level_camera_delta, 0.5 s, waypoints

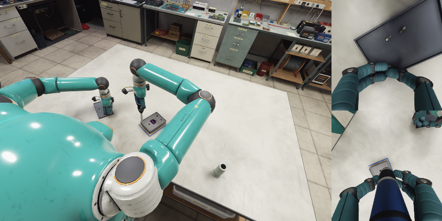R -87 583 550, -1 100 3, -38 -4 92, 27, tips 0 -23 145, 12 21 145, -12 21 146. L -306 767 645, 0 100 -1, -1 1 100, 0, tips 0 7 128, 12 -5 130, -12 -8 130. Base. Camera 1530, 6 74 66, 100 -8 0

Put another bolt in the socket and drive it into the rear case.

R500498500500500500485t500530487i500476489m500475490 L500482501500500500500t500498498i500502498m500504499 B500500500
